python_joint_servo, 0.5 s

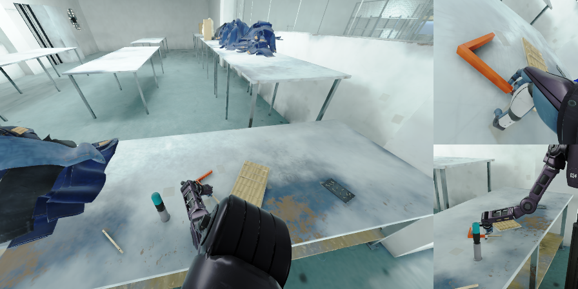R joints 17 12 48 53 -44 -66 86, 303 -520 10, 0 0 -100, -49 -87 0, 39, tips 13 5 95, 12 76 96, 5 36 62, -8 34 56, -18 33 50. Torso joints 817. Base. Head -70 39. Camera 78 -85 789, 26 -73 -63, -94 -33 0
arm.servo_j([0.296, 0.215, 0.841, 0.929, -0.764, -1.150, 1.494])
arm.gripper.move(0.039)
arm.move_thumb(0.013, 0.005, 0.095)
arm.move_index(0.012, 0.076, 0.096)
arm.move_middle(0.005, 0.036, 0.062)
arm.move_ring(-0.008, 0.034, 0.056)
arm.move_little(-0.018, 0.033, 0.050)
torso.move(0.817)
base.move(0.000, 0.000, 0.000)
head.move(-1.230, 0.682)

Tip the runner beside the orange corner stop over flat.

arm.servo_j([0.294, 0.206, 0.840, 0.944, -0.764, -1.158, 1.492])
arm.gripper.move(0.024)
arm.move_index(0.013, 0.067, 0.096)
arm.move_ring(-0.009, 0.034, 0.055)
head.move(-1.228, 0.682)
